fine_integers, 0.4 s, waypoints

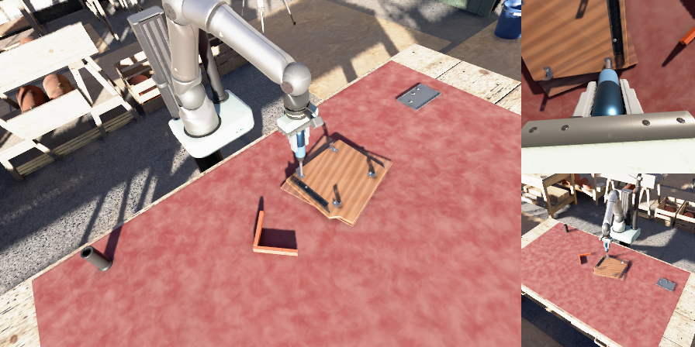R 520 138 176, 2 0 -100, -1 -100 0, 32. Base. Camera 1001 -239 808, -57 27 -77, 58 80 -15
52020,13775,17616,31410,-208,259,3236,0,0,0

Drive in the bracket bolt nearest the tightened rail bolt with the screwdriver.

52021,13777,17616,31399,-208,238,134,0,0,0
